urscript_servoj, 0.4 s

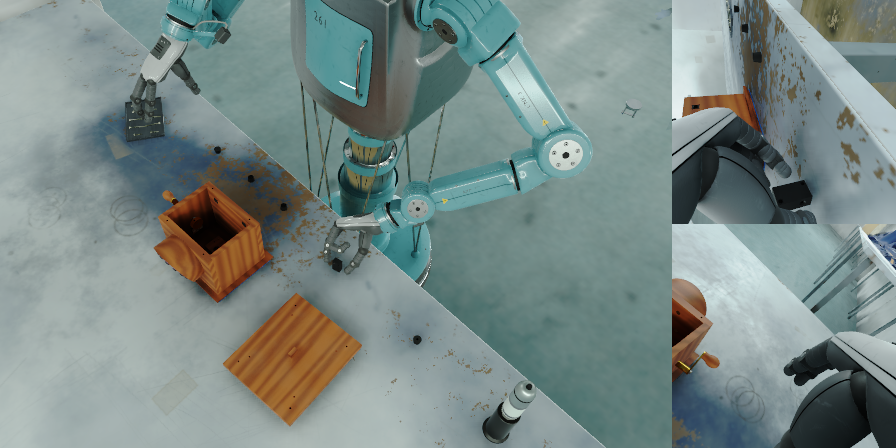R joints 41 20 -32 129 17 -115 42, 450 -144 262, 0 0 -100, 100 0 0, 96, tips 15 -12 123, 21 106 124, 4 106 125. L joints -17 53 -28 115 3 -14 -27, 352 252 17, 68 18 -71, -25 97 0, 22, tips 15 -21 125, 15 -73 125, 6 -44 74. Torso joints 344. Base. Camera 803 726 1042, -41 -43 -80, -74 68 1
servoj([0.7071, 0.3456, -0.5579, 2.2499, 0.3022, -2.0142, 0.7260]) # right
rq_move(0) # right
set_thumb([0.015, -0.012, 0.123]) # right
set_index([0.021, 0.106, 0.124]) # right
set_middle([0.004, 0.106, 0.125]) # right
servoj([-0.2925, 0.9180, -0.4927, 2.0120, 0.0497, -0.2474, -0.4791]) # left
rq_move(196) # left
set_thumb([0.015, -0.021, 0.125]) # left
set_index([0.015, -0.073, 0.125]) # left
set_middle([0.006, -0.044, 0.074]) # left
set_torso([0.344])
set_base([0.000, 0.000, 0.0000])

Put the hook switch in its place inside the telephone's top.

servoj([-0.2924, 0.9188, -0.4926, 2.0127, 0.0500, -0.2477, -0.4789]) # left
rq_move(211) # left
set_thumb([0.015, -0.025, 0.124]) # left
set_index([0.015, -0.070, 0.125]) # left
set_middle([0.006, -0.043, 0.075]) # left
